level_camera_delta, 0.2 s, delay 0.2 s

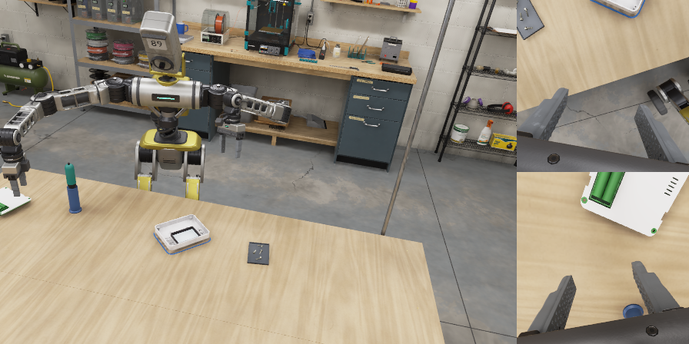R -803 909 1343, 0 100 1, -15 -1 99, 65. L -42 771 1501, 1 98 -21, -72 16 68, 77. Base. Camera 1036, 5 49 87, 100 -9 0

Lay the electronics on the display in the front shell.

R412529525500549500486 L500500500 B500500500
